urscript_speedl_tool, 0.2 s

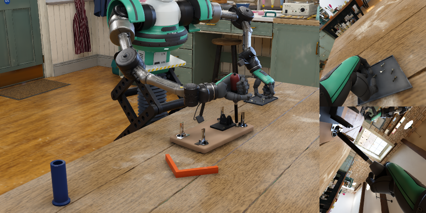R 320 416 1428, 94 5 -34, 34 -19 92, 0, tips 35 64 103, 20 37 69, 6 36 69, -9 31 66, -21 29 65. L 474 589 1916, -3 100 -6, -81 1 59, 4, tips 17 -33 106, 18 -61 108, 7 -43 74, -10 -41 66, -21 -39 59. Base. Camera 594, 0 31 95, 100 1 0

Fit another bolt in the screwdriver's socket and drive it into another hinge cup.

speedl(in_tool([0.000, 0.000, 0.000, 0.00, 0.00, 0.00]), a=5) # right
rq_move(255) # right
set_thumb([0.000, 0.000, 0.000]) # right
set_index([0.000, 0.000, 0.000]) # right
set_middle([0.000, 0.000, 0.000]) # right
set_ring([0.000, 0.000, 0.000]) # right
set_little([-0.005, 0.001, 0.001]) # right
speedl(in_tool([0.001, 0.000, 0.002, 0.00, 0.00, 0.00]), a=5) # left
rq_move(244) # left
set_thumb([0.000, 0.000, 0.000]) # left
set_index([0.000, 0.000, 0.000]) # left
set_middle([0.000, 0.000, 0.000]) # left
set_ring([0.000, 0.000, 0.000]) # left
set_little([0.000, 0.000, 0.000]) # left
set_base([0.000, 0.000, 0.00])
